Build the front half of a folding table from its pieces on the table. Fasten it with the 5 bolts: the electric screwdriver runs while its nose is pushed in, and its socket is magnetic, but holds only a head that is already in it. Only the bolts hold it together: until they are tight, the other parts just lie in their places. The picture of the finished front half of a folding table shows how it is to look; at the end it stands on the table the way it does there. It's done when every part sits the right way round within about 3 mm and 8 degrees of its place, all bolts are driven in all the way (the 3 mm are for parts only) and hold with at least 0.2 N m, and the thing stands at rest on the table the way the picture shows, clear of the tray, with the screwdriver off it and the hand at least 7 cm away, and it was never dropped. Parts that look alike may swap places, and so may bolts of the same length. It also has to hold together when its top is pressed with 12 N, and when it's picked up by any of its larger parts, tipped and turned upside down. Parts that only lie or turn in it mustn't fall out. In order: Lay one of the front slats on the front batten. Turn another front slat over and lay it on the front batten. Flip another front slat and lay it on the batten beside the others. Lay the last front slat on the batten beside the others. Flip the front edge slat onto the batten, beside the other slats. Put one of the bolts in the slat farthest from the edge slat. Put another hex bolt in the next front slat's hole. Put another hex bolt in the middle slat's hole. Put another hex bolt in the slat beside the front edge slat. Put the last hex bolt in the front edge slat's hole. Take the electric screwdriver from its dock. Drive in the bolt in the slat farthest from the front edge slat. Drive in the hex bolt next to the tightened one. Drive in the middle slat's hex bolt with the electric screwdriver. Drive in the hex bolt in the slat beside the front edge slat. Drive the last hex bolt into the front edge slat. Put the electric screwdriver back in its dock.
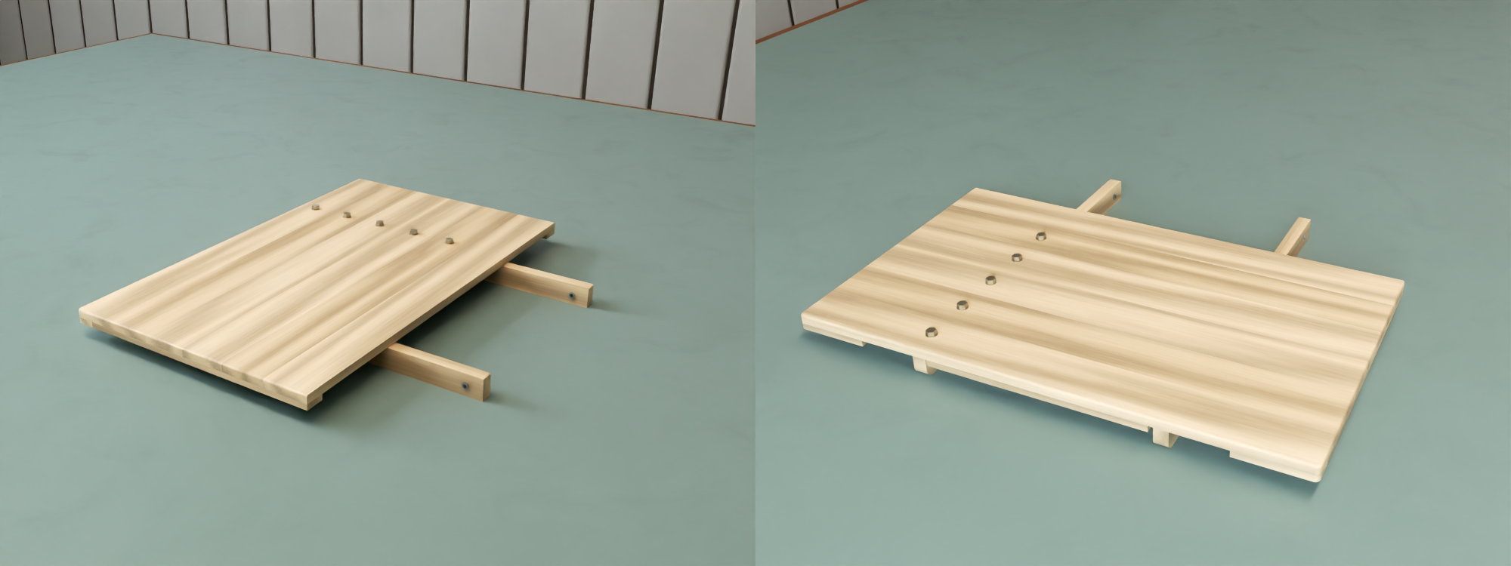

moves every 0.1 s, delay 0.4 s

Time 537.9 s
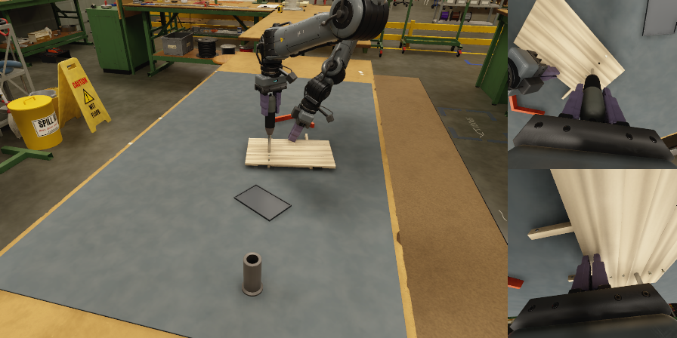C532 R536649538462592499496497400008e598527571 L514612515502600500416502446035e554527443

hold
hold
hold
Le513501503
hold
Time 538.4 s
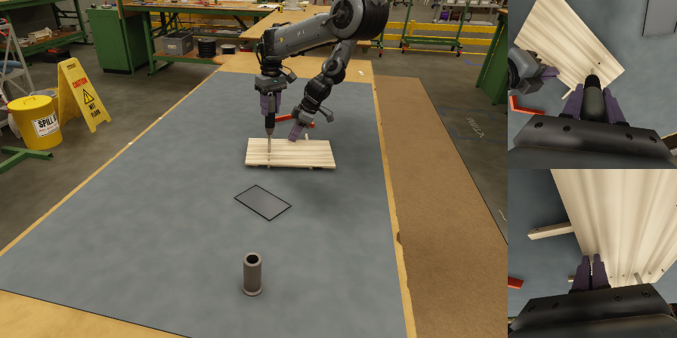C532 R536649538462592499496497400008e598527571 L514612515502600500416502446035e554527443

L500500499
L499497499
L500494499
L498489494
L499487489
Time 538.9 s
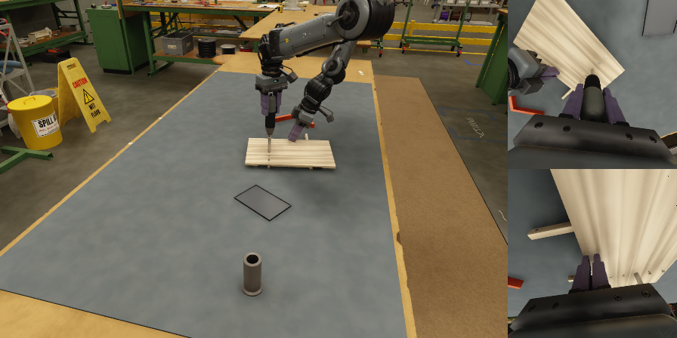C532 R536649538462592499496497400008e597527571 L514612515502600500415502447034e558527444

L500493484
L500500483
L500505489
L500507495
L500506499
